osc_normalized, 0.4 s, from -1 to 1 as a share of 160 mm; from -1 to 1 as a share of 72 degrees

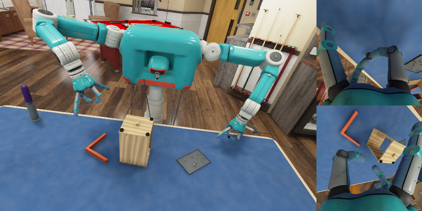R 441 -237 271, 0 39 -92, 38 85 36, 24, tips 0 -19 111, 96 0 109, 0 18 111, -96 0 109. L 276 449 46, 0 -17 -99, 92 38 -7, 11, tips 0 13 112, 88 0 115, 0 -12 111, -88 0 114. Base. Camera 1038 39 695, -83 -1 -55, -9 99 11

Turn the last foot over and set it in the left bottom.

[-0.018, 0.537, 0.019, 0.329, -0.023, 0.027, 0.62, 0.000, 0.000, 0.000, 0.000, 0.000, 0.000, 0.000, 0.000, 0.000, 0.000, 0.000, 0.000, 0.183, -0.465, 0.268, -0.210, -0.007, -0.019, 1.00, 0.000, 0.000, 0.000, 0.000, 0.000, 0.000, 0.000, 0.000, 0.000, 0.000, 0.000, 0.000, 0.000, 0.000, 0.000]
